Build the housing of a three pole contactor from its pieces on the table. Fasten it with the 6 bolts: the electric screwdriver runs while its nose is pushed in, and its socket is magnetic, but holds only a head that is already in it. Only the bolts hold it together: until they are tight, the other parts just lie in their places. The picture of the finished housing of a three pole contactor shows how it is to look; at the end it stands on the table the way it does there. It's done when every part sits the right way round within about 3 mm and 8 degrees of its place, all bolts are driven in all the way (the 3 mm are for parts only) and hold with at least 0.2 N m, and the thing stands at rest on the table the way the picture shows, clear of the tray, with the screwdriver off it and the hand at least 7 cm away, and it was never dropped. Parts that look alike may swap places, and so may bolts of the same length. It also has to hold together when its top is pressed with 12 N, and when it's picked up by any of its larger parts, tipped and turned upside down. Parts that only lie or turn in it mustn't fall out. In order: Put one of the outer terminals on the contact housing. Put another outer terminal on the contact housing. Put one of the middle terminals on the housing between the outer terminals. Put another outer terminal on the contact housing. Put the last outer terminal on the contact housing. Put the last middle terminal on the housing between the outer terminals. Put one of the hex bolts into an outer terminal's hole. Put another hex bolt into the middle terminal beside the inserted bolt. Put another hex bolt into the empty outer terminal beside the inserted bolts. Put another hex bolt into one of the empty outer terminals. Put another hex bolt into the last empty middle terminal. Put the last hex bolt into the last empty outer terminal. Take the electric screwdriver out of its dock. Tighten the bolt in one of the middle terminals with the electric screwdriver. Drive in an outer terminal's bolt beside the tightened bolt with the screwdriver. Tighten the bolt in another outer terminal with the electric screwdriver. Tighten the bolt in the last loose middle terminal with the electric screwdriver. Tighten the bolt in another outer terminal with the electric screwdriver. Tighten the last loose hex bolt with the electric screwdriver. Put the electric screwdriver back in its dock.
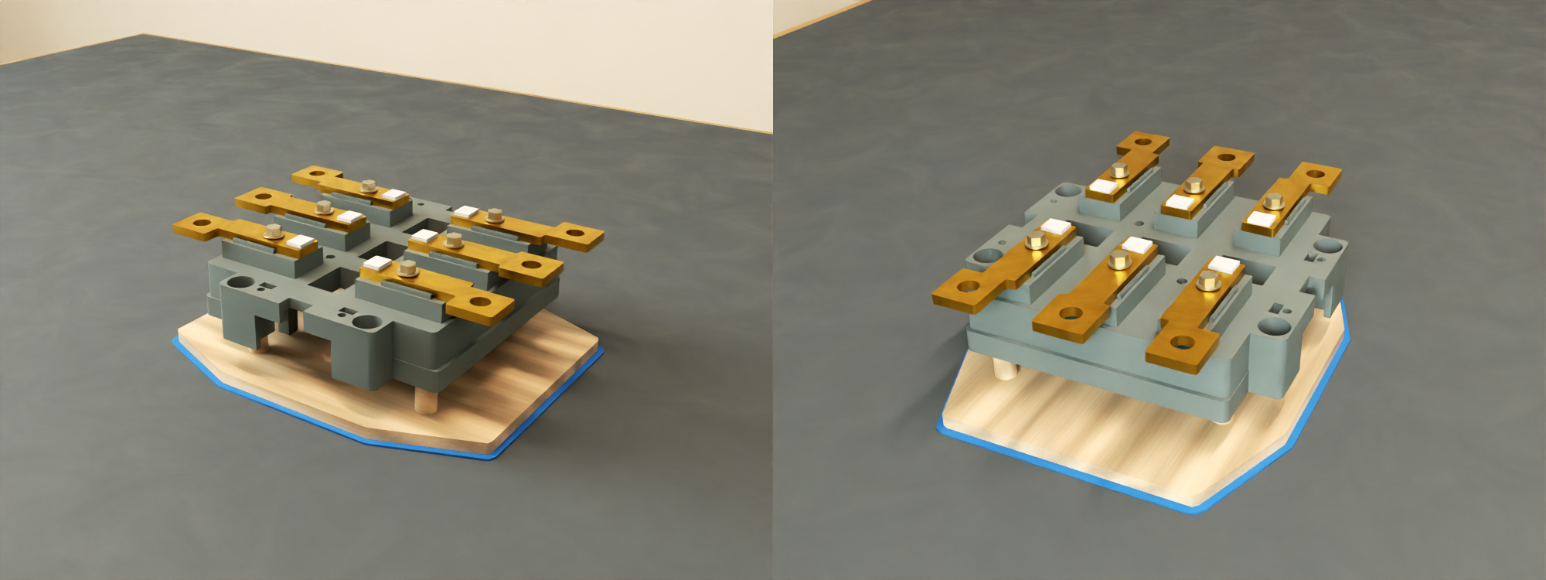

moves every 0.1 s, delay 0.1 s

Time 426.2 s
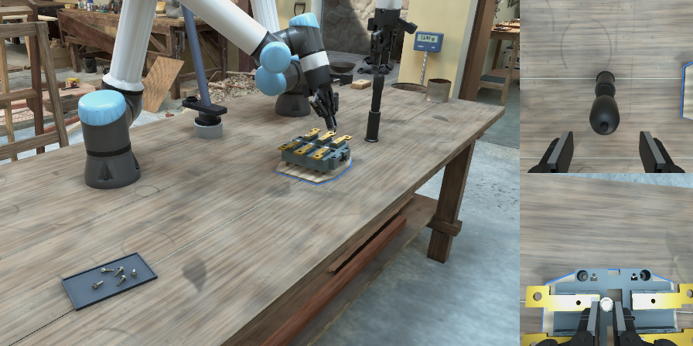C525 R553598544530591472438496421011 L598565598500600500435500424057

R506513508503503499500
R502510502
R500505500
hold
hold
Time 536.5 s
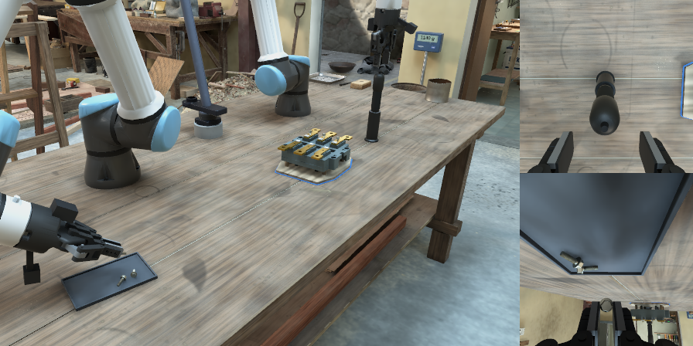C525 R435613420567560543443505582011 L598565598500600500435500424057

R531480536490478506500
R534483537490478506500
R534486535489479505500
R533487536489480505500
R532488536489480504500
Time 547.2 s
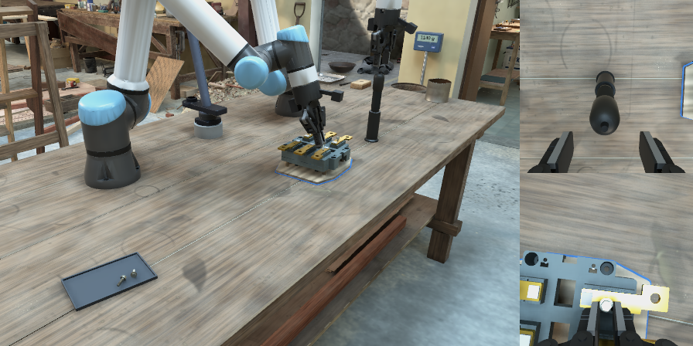C525 R542605530530594483451499413011 L598565599500600500435499424057

R500501501
hold
hold
R499500500
R499501499
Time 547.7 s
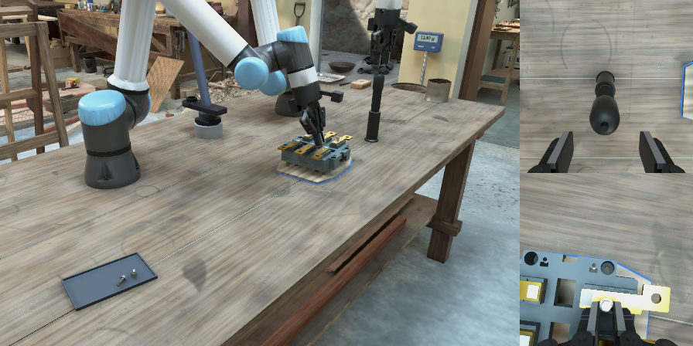C525 R542606530530594482451499413011 L598565599500600500435499424057

R500501499
hold
R501500500
hold
R500501500
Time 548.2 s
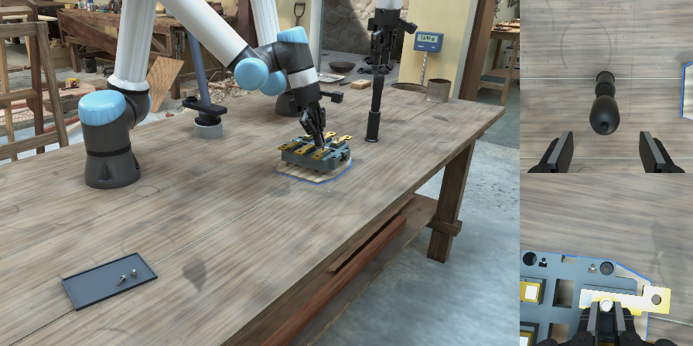C525 R542606530529594483451499413011 L598565599500600500435499424057

R499502500
R500503500
R500503500
R500503500
R500503500
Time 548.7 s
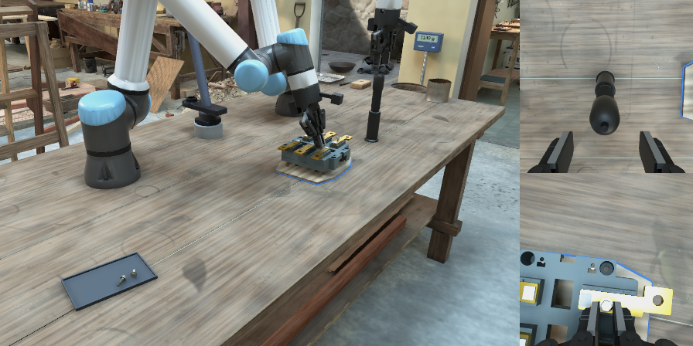C525 R542607530530594483451499413011 L598565599500600500435499424057

hold
R500501501
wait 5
R500501500
hold
hold
hold
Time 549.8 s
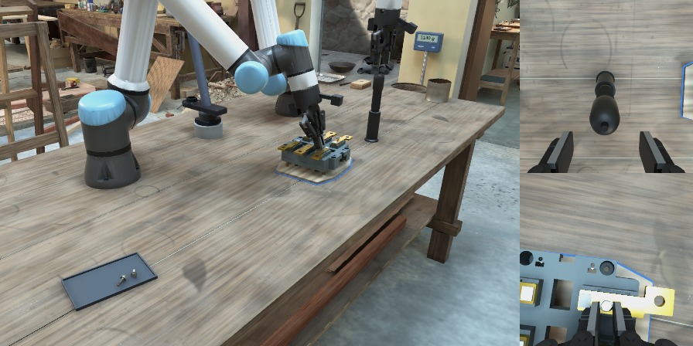C525 R542608530530594482451499413011 L598565599500600500435499424057

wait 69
R500501501500500500515
R500501501500500500509
hold
hold
R501500499
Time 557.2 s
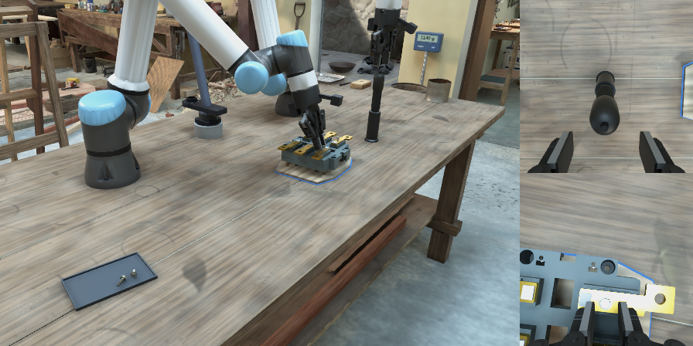C525 R542608530529594482451499413020 L598565599500600500435499424057

R501498499
R500496499
R499491499
R496486497499498500505
R490482489496495500500
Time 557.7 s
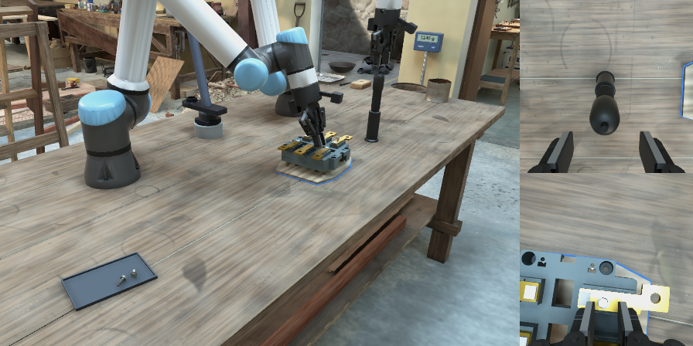C525 R541605529530594482452498412026 L598565599500600500435499424057

R483482480493492501496
R475486470490488502500
R469491464488486502500
R466494461486485503500
R466497460485485505500
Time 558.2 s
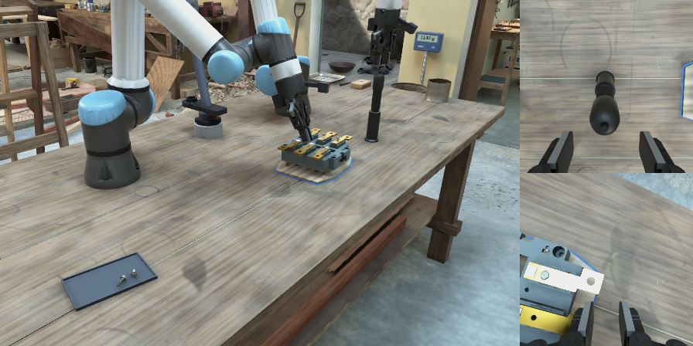C525 R527598514532590472473480406022 L598565599499600500435499424057

R466498459485486507500
R466498459485487507500
R465499460485487508500
R464500460485487510500
R465500462485488511500
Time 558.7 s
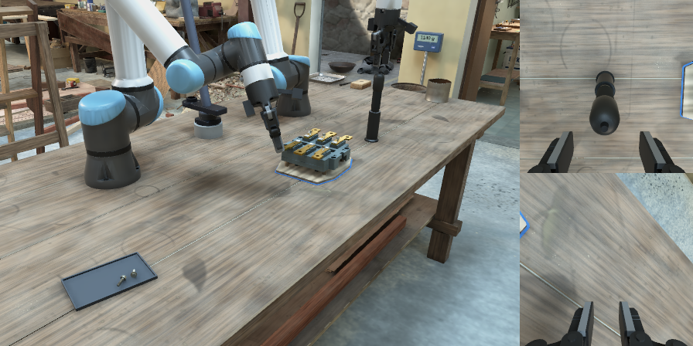C525 R510597494530586458499456410022 L598565599499600500435499424057

R464500461485488511500
R464501460485488513500
R466501460486489514500
R466502459487490515500
R466503458487490516500
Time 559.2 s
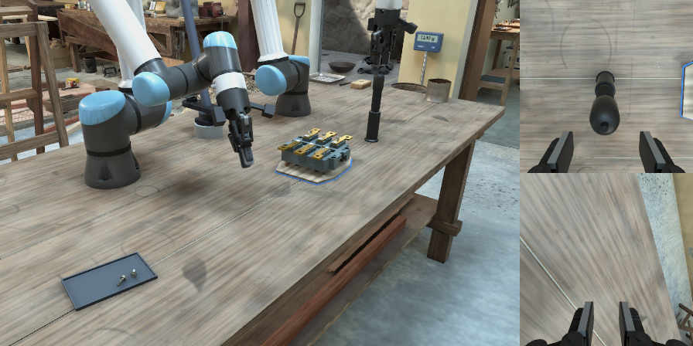C525 R489597472521579442534439429022 L598565599499600500435499424057

R467504459488490517500
R467505459488491518500
R466506458489492518500
R465507459490492519500
R465508460490492520500
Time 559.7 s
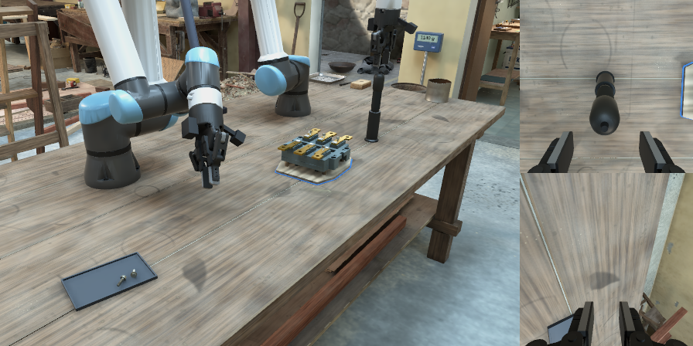C525 R470600450507572431565443449022 L598565599500600500435499424057

R465510461491493521500
R465511461493494522500
R464514461494494523500
R465518461494494523500
R467520463495495522500
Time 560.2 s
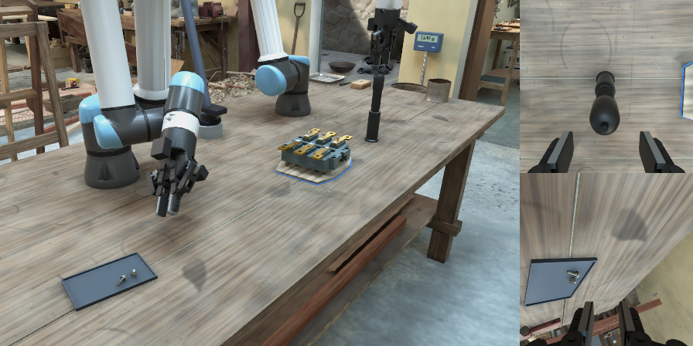C525 R451606430490563423588470464022 L598565599500600499435499424057

R469522466497496522500
R473521471498497520500
R481518479498498515500
R488514488499499510500
R495507494499500505500
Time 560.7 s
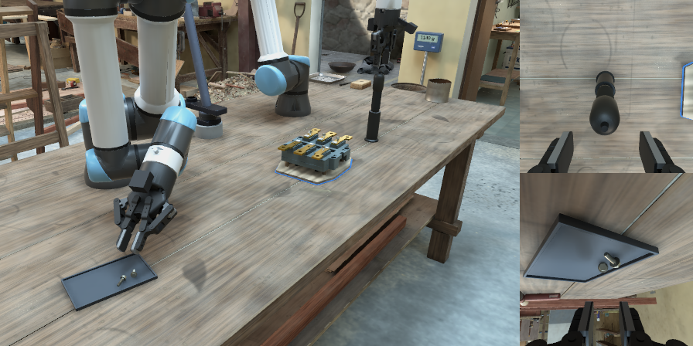C525 R439615418476557421595498469022 L598565599500600500435499424057

R499502498499500502500
hold
hold
hold
hold
hold
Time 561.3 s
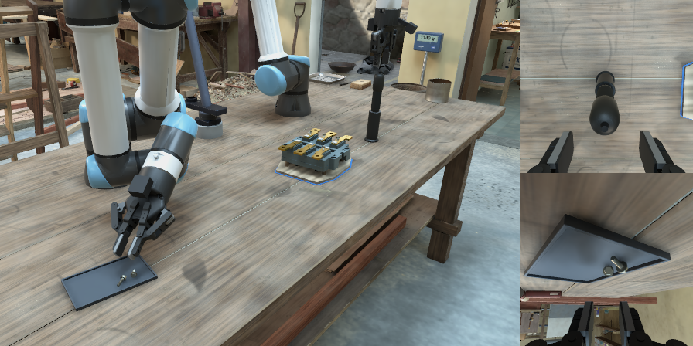C525 R438616417474555421595500469022 L598565599500600500435499424057

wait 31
R500501500500500500493
R499504497
R499508494
R498514491
R498517490
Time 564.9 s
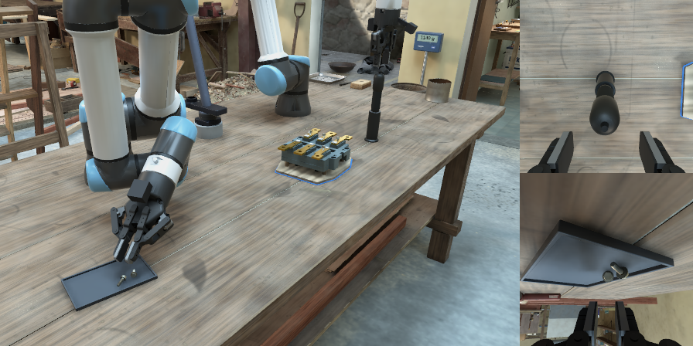C525 R438619415474556421595500469015 L598565599500600500435499424057

R498516491
R499512495
R500507498
hold
R500501500
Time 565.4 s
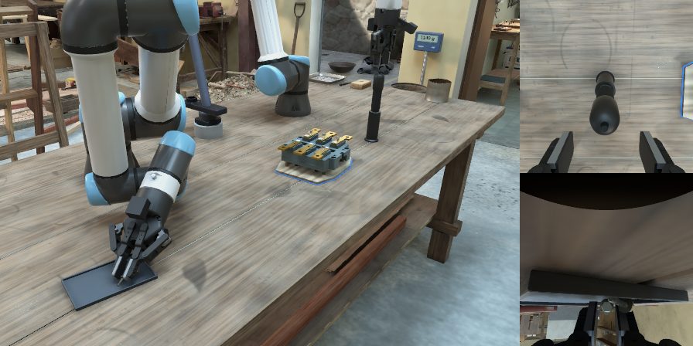C525 R437625412474556421595500469015 L598565599500600500435499424057

R500500500500500500492
hold
hold
hold
R500500500500500500496
hold
R500500500500500500504
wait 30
R500498500
R500494500
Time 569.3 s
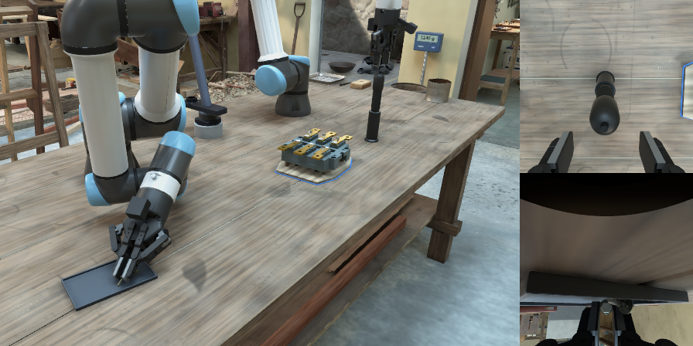C525 R437625412474555421595500469011 L598565599500600500435499424057

R502487503500500497500
R506478508500501493500
R512473516500502487500
R518471524501503482500
R524471531501504479500
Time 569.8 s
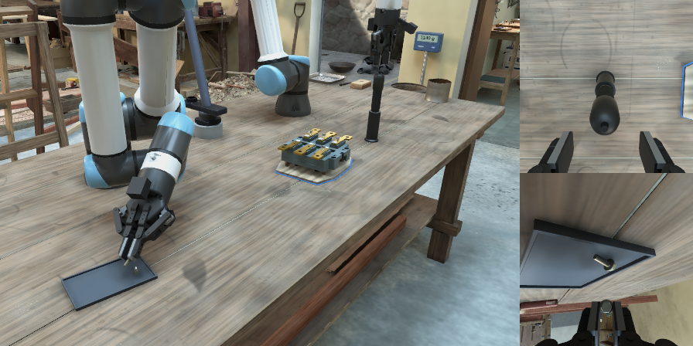C525 R442614418482558421593483467011 L598565598499600500435499424057

R528474535502505477500
R529479537504506477500
R530482539505506478500
R531484540506507478500
R530487540507507478500
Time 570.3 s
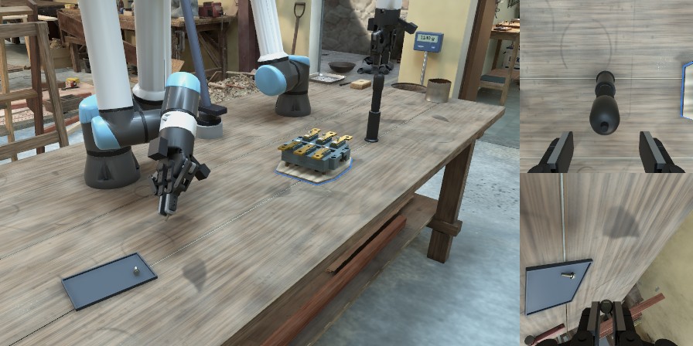C525 R458603438500565424574449456011 L598565598500600500435500424057

R530488540509507479500
R531489542509508480500
R532491542510508481500
R533492542511508481500
R532493543512509482500
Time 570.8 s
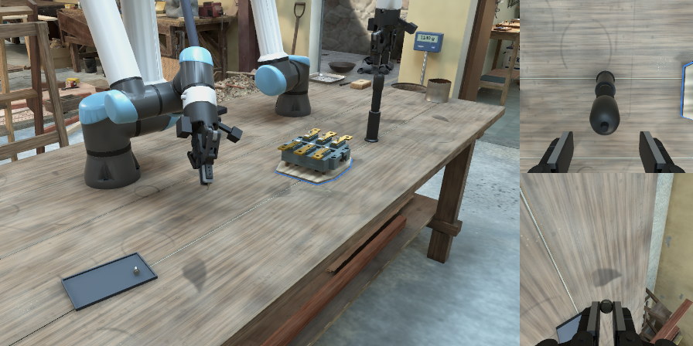C525 R475597460515573434543435438011 L598565599499600500435499424057

R530495543512510483500
R530495543512510484500
R531494542513510485500
R532495541514511486500
R533496541514511486500
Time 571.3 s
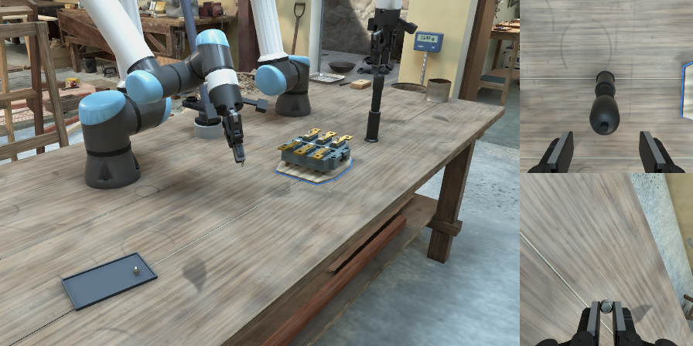C525 R492595483526580446510442419011 L598565599500600500435499424057

R533497543514512487500
R531498543514512489500
R531500543514512490500
R532501543515512491500
R532503541515513492500
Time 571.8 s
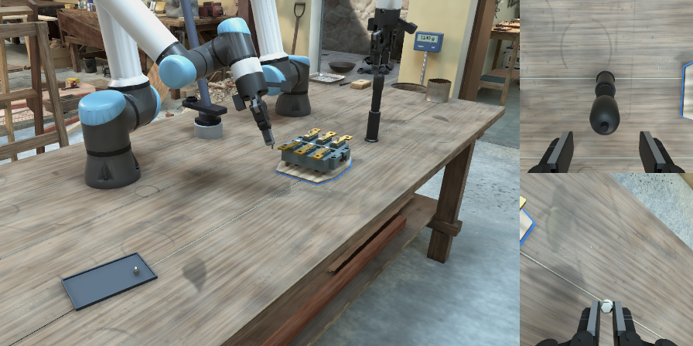C525 R509594506532586459479464409011 L598565599500600500435500424057

R533503541515514493500
R533504542515514494500
R532505541514514494500
R531508539514514495500
R528510535512512496500
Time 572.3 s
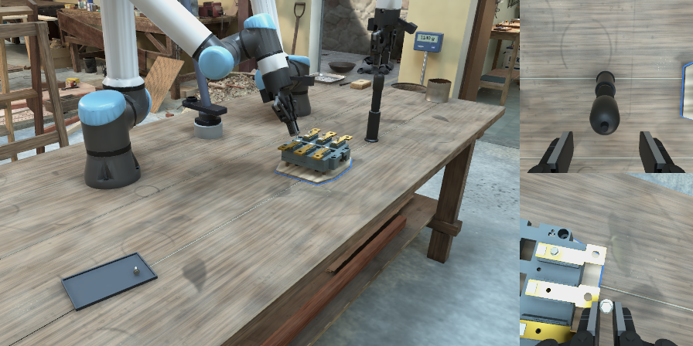C525 R526597528533590473452491413011 L598565598500600500435500424057

R522513527510509498500
R515515517506506499500
R508514508504503499500
R503510503
hold
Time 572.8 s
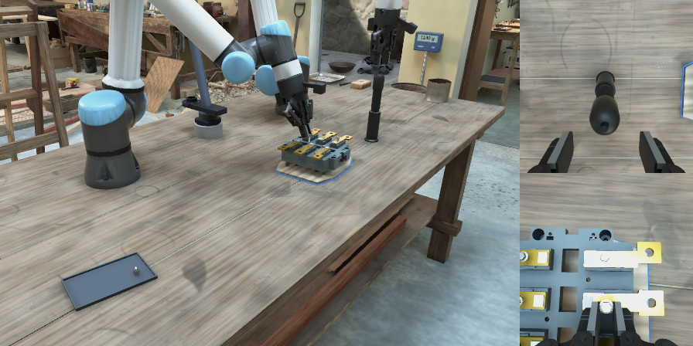C525 R533603537532592479443502418011 L598565599500600500435499424057

R500502499
hold
hold
R501500500
hold
hold
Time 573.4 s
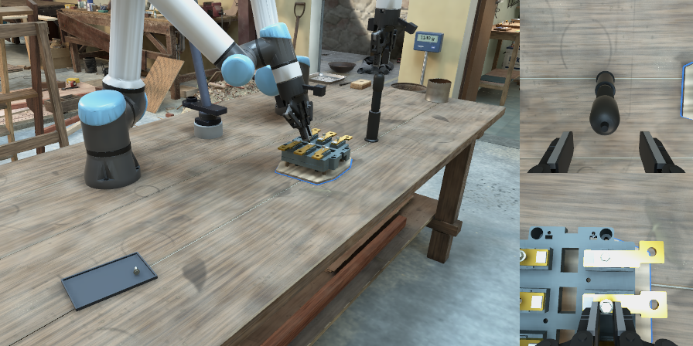C525 R534603537533592479443502418011 L598565599500600500435499424057

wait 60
R499501500
R499502501
R499504501
R499504500
R500503499
R500502500
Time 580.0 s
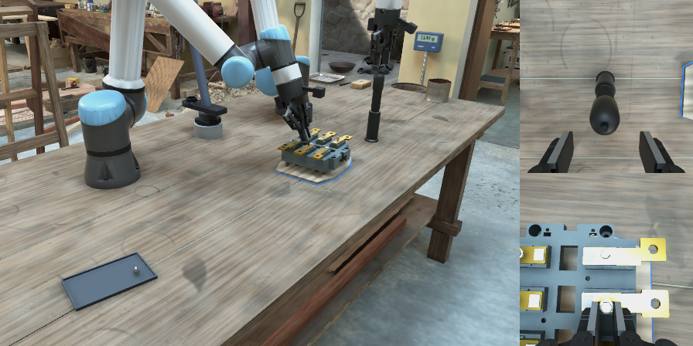C525 R533605537533592479443502418011 L598565599500600500435499424057

R500502500
hold
R500501500
R499501501
hold
